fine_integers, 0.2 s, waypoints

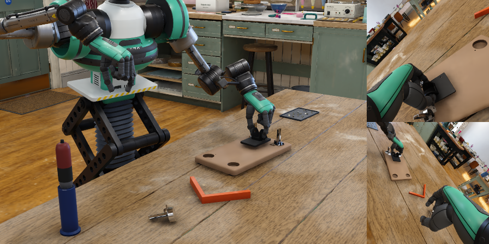R 469 -287 288, 0 1 -100, 71 70 1, 15, tips 15 26 124, 15 69 126, 6 43 74, -10 40 66, -22 39 59. L 521 203 60, 0 -1 -100, -100 -9 0, 16, tips 16 -25 124, 15 -66 125, 7 -45 62, -10 -43 56, -22 -42 51. Base. Camera 1528 -967 594, -73 61 -31, 65 76 -1
46870,-28704,28755,-12101,-28949,-126,1530,1489,2568,12436,1544,6851,12567,644,4345,7376,-962,4048,6581,-2160,3906,5938,52096,20324,5961,23183,-21163,82,1583,1554,-2480,12416,1504,-6600,12524,674,-4527,6235,-991,-4316,5583,-2187,-4162,5109,0,0,0

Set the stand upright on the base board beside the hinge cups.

46873,-28724,28748,-12101,-28947,-130,1549,1508,2572,12464,1536,6821,12562,640,4355,7396,-964,4052,6587,-2143,3905,5945,52119,20326,5731,23205,-21164,113,45,1659,-3708,12116,1664,-5325,12140,673,-4479,6279,-1000,-4274,5579,-2118,-4088,5131,-1,-13,2
